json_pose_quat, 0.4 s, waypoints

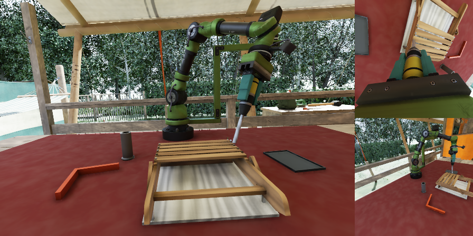R 371 225 212, 22 -33 -92, 51 -76 40, 34. Camera 864 39 243, -99 -4 -16, -4 100 -5
{"arm": {"position": [0.371, 0.225, 0.212], "rotation": [0.193, 0.937, 0.283, 0.059], "gripper": 0.034}}

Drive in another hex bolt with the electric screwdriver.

{"arm": {"position": [0.370, 0.198, 0.230], "rotation": [0.086, 0.953, 0.288, 0.025], "gripper": 0.024}}
